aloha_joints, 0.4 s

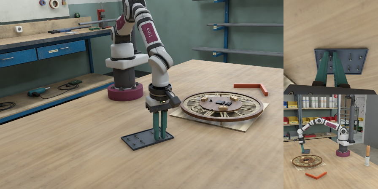R joints 32 62 64 -161 -70 15, 419 -263 19, -10 5 -99, -45 -89 0, 12. Camera 939 -892 428, -65 69 -31, 74 67 -6
[0.557, 1.088, 1.120, -2.818, -1.221, 0.253, 0.15]

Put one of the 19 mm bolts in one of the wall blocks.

[0.557, 1.098, 1.118, -2.821, -1.212, 0.249, 0.00]
